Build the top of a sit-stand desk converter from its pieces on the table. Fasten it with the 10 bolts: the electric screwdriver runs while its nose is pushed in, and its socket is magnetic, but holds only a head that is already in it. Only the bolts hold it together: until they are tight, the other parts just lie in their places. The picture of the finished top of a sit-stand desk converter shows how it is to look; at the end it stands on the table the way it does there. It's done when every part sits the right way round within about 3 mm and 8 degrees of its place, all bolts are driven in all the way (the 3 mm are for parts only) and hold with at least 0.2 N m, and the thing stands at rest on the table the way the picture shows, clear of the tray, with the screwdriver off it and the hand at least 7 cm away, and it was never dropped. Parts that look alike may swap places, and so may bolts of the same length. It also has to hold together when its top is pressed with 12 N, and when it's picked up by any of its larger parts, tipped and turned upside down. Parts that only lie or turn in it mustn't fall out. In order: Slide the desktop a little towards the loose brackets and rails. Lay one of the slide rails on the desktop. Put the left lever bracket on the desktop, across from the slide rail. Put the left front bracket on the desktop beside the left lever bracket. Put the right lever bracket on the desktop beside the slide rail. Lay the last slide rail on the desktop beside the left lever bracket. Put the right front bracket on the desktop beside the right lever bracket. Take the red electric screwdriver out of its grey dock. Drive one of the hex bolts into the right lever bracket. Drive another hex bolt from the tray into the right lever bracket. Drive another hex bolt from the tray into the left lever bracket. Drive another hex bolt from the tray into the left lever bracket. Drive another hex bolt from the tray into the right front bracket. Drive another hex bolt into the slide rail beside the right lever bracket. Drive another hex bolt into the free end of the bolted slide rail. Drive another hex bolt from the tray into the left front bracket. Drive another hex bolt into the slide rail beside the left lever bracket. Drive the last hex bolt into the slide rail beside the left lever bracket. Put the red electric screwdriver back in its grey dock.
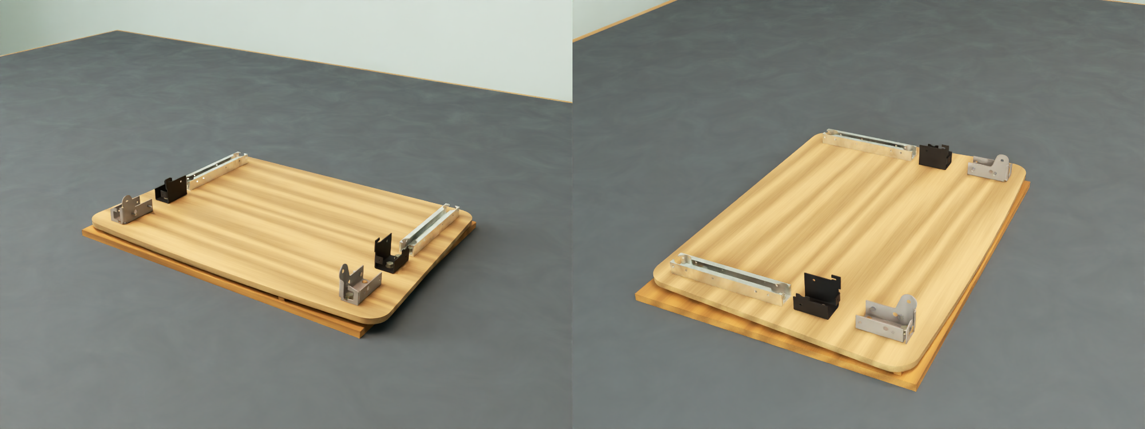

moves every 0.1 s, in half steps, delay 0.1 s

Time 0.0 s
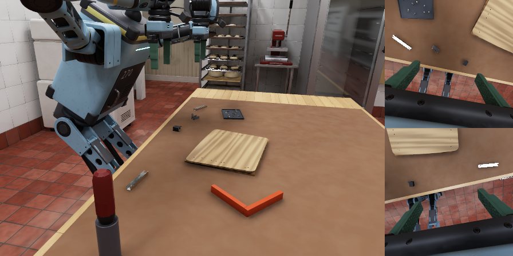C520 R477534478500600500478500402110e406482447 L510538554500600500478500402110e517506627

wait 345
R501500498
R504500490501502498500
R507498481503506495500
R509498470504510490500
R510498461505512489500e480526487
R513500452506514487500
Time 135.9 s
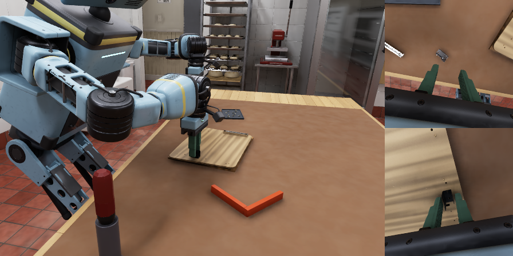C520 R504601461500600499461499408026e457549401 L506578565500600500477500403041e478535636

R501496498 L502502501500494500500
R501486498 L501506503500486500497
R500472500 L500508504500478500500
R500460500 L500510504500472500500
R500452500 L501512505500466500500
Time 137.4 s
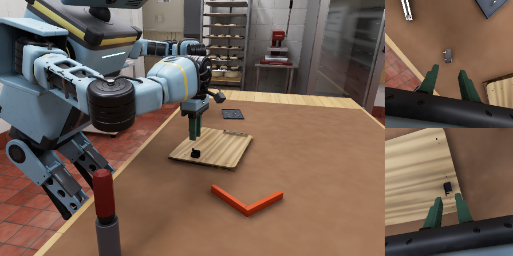C520 R504587461500600499461499408026e459543400 L506586570500600501557500418040e474537639

L500522504500474500500
L499530506500480500500
L499534506500488500500
L501532503500494500503
L500524500
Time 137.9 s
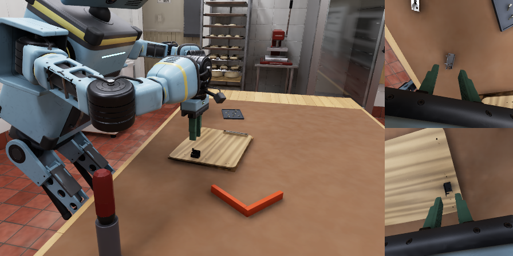C520 R504587461500600499461499408026e459543400 L505594571500600501572501430040e472539640

L501512498498500499496
L503506499
L502502501
hold
hold
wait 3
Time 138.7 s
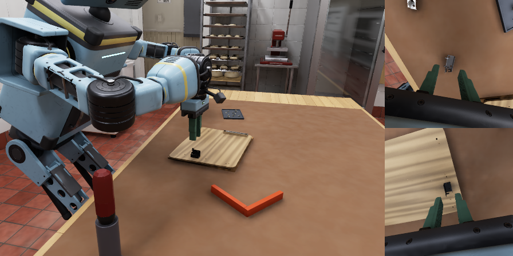C520 R504587461500600499461499408026e459543400 L506596571500600500572500431038e472540641

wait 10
L500502500
L500508500500498500500
L498514499500496500500
L498522499499496502500
L498528499501496503500
L498532499502496501500
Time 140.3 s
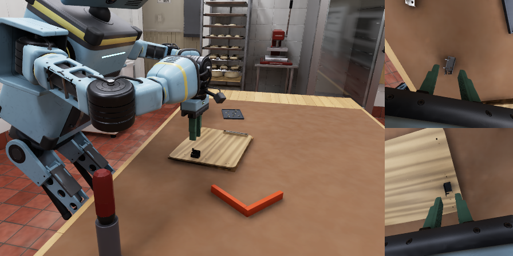C520 R504587461500600499461499408026e459543400 L505600571499600500574500433038e472541640

L499528497500496500500
L498520499
L500514500
L500510500
hold
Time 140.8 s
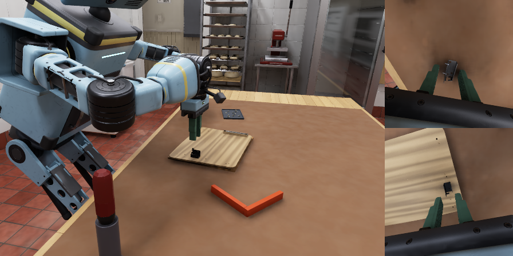C520 R504587461500600499461499408026e459543400 L505606571499600500575501434038e472544640

L500502500
L500500500500500500497
hold
L500500500500500500497
L500500500500500500497
L500500500500500500497
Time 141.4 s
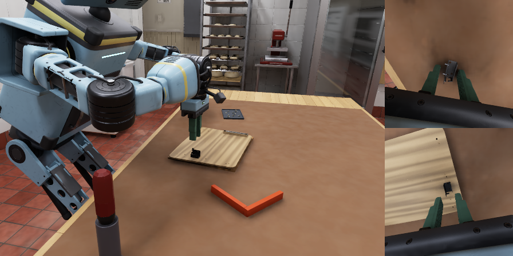C520 R504587461500600499461499408026e459543400 L505606571499600500575501434034e472544640

L500500500500500500497
L500500500500500500497
L500500500500500500497
L500500500500500500497
L500500500500500500497
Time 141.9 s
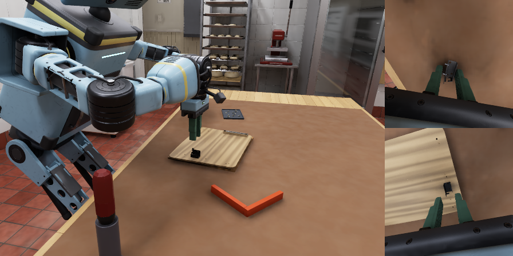C520 R504587461500600499461499408026e459543400 L505606571499600500575501434026e472544640

L500500500500500500497
L500500500500500500497
L500500500500500500497
L500500500500500500497
L500500500500500500497
L500500500500500500497
L500500500500500500497
hold
hold
L500500500500500500497
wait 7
R495498492500498500500 L500496500
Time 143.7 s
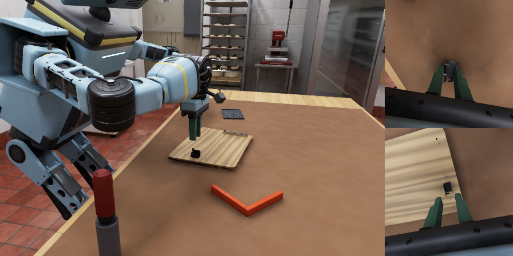C520 R504587461500600499461499408026e459543400 L505606570499600500575501434021e472544640

R485496482 L500490500
R471492463500496500500e471490463 L500480500
R460486447500494500500 L498468499e501482503
R446482434500492500500 L498456492500504500500
R437484426500490500500 L498452480500508500500
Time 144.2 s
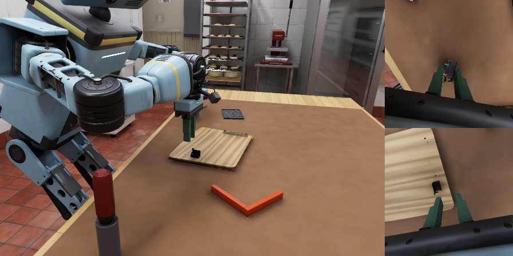C520 R499585454500600499464499407026e453541393 L505602570499600500575500434021e472542640

R434488420500490500500 L496460457500514500500
R440486419500490500500 L491470438500520500500
R442486422501490503500 L489482418500528500500
R446486432501492503500 L489492407500532500500e565518428
R457488448500494500500 L488498401500534500500
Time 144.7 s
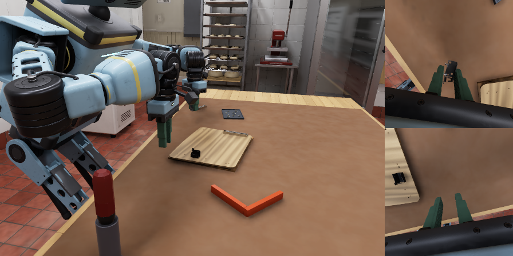C520 R480580431500600500474500403026e425537375 L503592554499600500561500421021e485544627

R468490464500494500500 L487496398500536500500
R482492480 L487496398500536500500
R492498490 L487500398498536499500
R498500496 L490500398498536499500e537504401
L490498398500536500500
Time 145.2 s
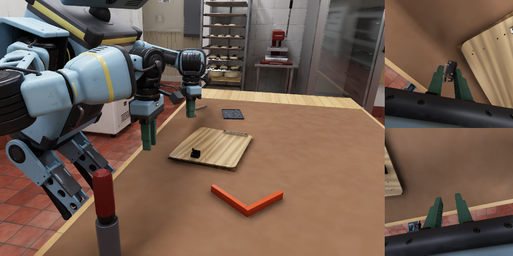C520 R474579424500600500478500403026e418535372 L500592526500600500531500405021e499548600

L490496398500534500500
L488496397498534499500
L486494396498536499500
L485496395498536499500e506486394
L486496396499536497500
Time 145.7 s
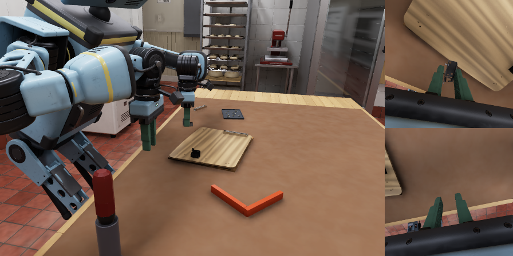C520 R474578424500600500477500403026e418535372 L496591498499600500498500400021e503547571

L488496397499534497500
L490500402498532499500
L490508412500530500500
L491520434500524500500
L495530455498516499500
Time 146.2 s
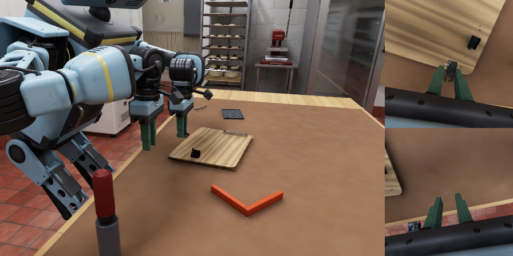C520 R474578424500600500477500403026e418535372 L494591474500600501470501405021e500544550

L497536477498508499500
L498536492
L499528497
L498518499
L498508499
